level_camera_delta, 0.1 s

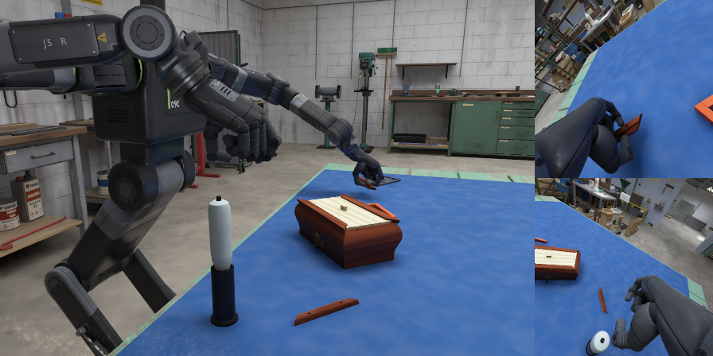R -38 125 603, 5 96 26, 98 0 -19, 20, tips 17 22 107, 17 71 108, 6 43 74, -10 40 66, -21 39 60. L 344 363 1345, 0 100 1, -99 0 -15, 8, tips 17 -31 106, 18 -63 107, 6 -45 63, -10 -43 56, -22 -42 51. Base. Camera 401, 0 24 97, 100 1 0

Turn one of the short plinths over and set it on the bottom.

R503502511505505501501t500500500i500500500m500500500r500500500l500500500 L501484500500500500492t500494497i501506497m500500501r500500500l501500501 B500500500
